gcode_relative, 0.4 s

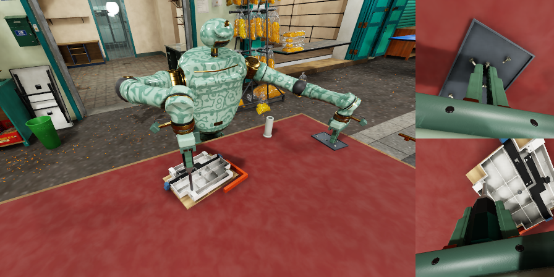R 600 -332 190, 0 0 -100, -99 17 0, 33. L 593 453 17, -1 0 -100, 22 -97 0, 8. Base. Camera 1079 -452 598, -77 32 -55, 41 91 -5

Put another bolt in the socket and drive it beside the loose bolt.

T1 G91 G1 X-0.2 Y-0.5 Z-2.4 A0.0 B0.0 C0.0 S0.0
T2 G91 G1 X0.4 Y-1.7 Z-2.2 A0.0 B0.0 C0.0 S9.1
